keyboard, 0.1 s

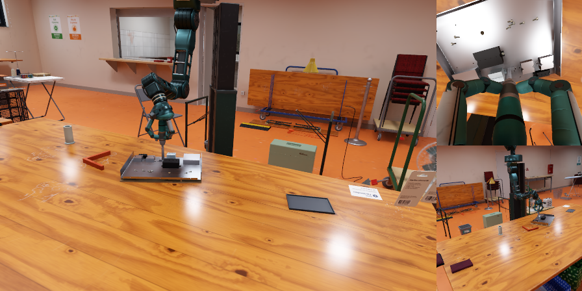R -222 376 1107, -1 100 -1, -75 0 67, 24, tips 0 -21 136, 18 11 136, -16 9 135. Base. Camera 494, 2 34 94, 100 -5 0

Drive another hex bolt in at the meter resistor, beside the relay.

> r1 x15
